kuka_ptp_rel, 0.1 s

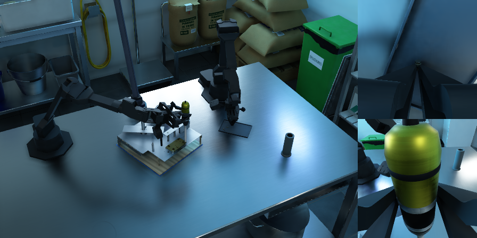R joints 47 33 66 73 46 95, 401 94 236, -5 95 -32, 100 6 1, 34. L joints 19 0 134 0 46 -96, 319 382 16, -1 1 -100, 90 -43 -1, 2. Camera 1635 -504 1308, -71 32 -63, 42 91 -1

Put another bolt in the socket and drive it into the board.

R: PTP_REL {A1 -0.05, A2 0.02, A3 0.03, A4 0.15, A5 0.00, A6 0.00}
R: GRIP(29.3)
L: PTP_REL {A1 0.00, A2 -0.84, A3 -0.47, A4 0.14, A5 1.18, A6 0.08}
L: GRIP(0.4)
